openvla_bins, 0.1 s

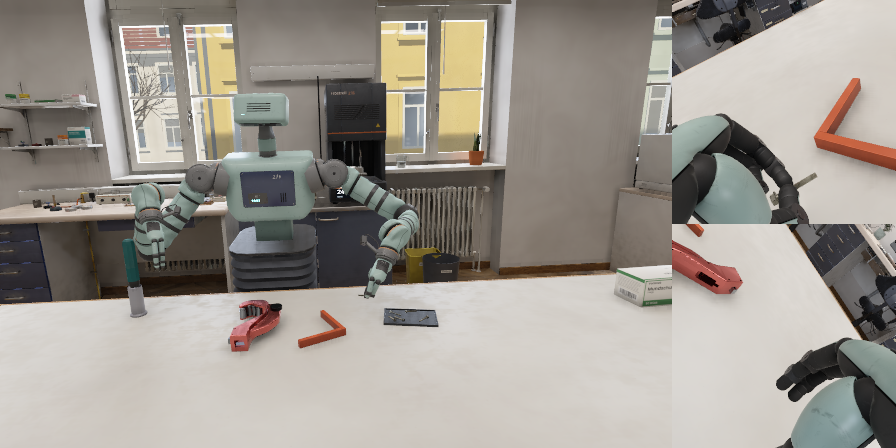R -505 106 1139, 3 97 22, 40 19 -90, 56, tips 13 5 104, 18 73 105, 3 74 105. L 83 205 1104, -39 89 24, 9 -22 97, 0, tips 15 -33 90, 16 -45 91, 6 -36 57. Base. Camera 515, -3 -97 -22

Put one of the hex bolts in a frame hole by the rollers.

128 128 128 128 128 128 176 128 128 128 128 128 128 128 128 128 123 125 127 127 135 123 0 128 128 128 128 128 128 128 128 128 128 128 128
